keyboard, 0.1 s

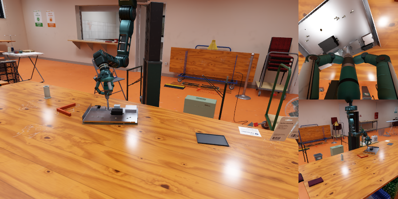R -247 376 1108, 4 100 -1, -57 3 82, 24, tips 0 -21 136, 18 11 136, -16 9 135. Base. Camera 494, 2 34 94, 100 -5 0

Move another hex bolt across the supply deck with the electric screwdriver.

> r1 x15 thumb 0 1 0
